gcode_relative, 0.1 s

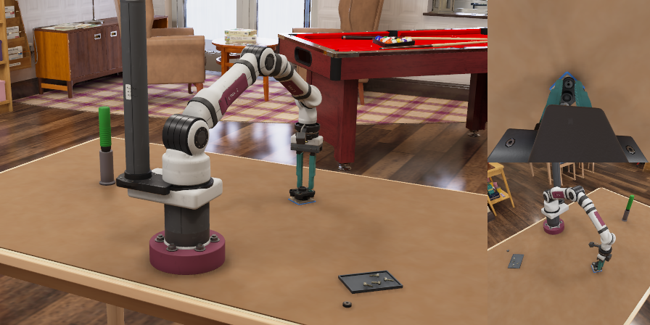R 518 -65 41, 0 0 -100, 11 -99 0, 21. Camera -1351 -843 701, 85 44 -28, 46 -89 1

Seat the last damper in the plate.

G91 G1 X-0.7 Y-0.7 Z9.0
